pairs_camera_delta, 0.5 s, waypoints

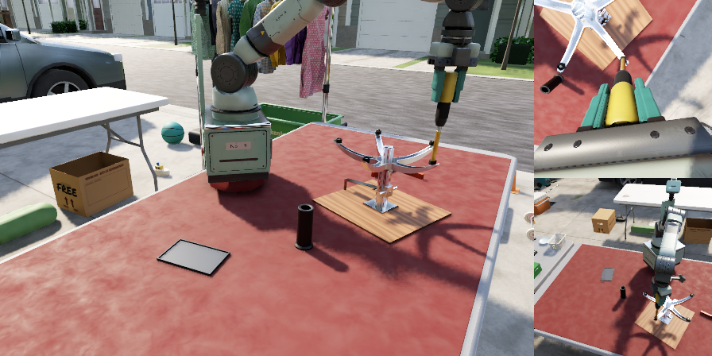R 430 -196 925, -1 92 40, 100 0 2, 34. Camera 548, 1 -92 -40

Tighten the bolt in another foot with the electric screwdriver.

position x=+21 y=-48 z=+30 rotation rx=+0.1 ry=-5.7 rz=-2.4 grip=-34
